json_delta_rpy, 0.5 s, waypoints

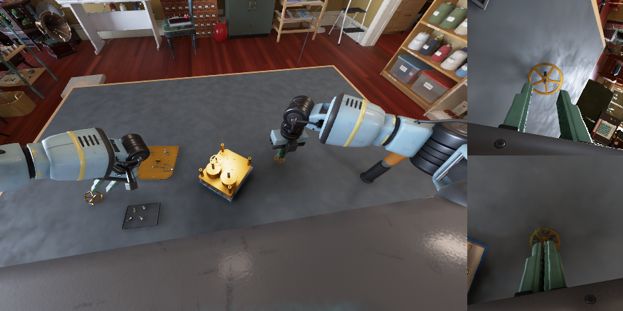R 499 -249 68, 0 0 -100, -1 -100 0, 2. L 464 398 59, -23 75 -62, -21 58 79, 31. Camera 160 -11 593, 57 -9 -82, -15 -99 0

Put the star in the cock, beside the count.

{"right": {"position": {"x": 20.6, "y": 83.8, "z": 77.5}, "rotation": {"roll": 0.5, "pitch": 0.9, "yaw": 28.9}, "grip": 0.00}, "left": {"position": {"x": -0.1, "y": -0.2, "z": 0.1}}}
